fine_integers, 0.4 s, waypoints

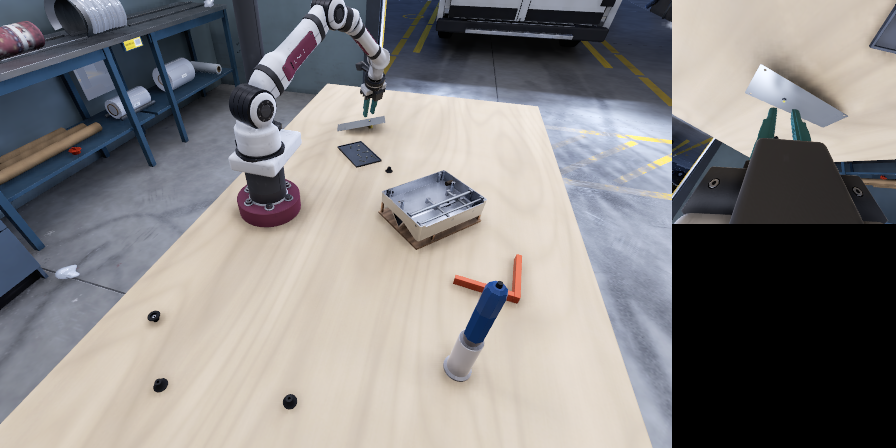R 146 562 68, -16 40 -90, -69 -70 -19, 20. Camera 400 -648 591, -23 71 -66, 95 30 0
14585,56209,6761,-25905,10083,4385,2048

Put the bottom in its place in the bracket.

14552,56920,4549,-25961,9976,4404,1648
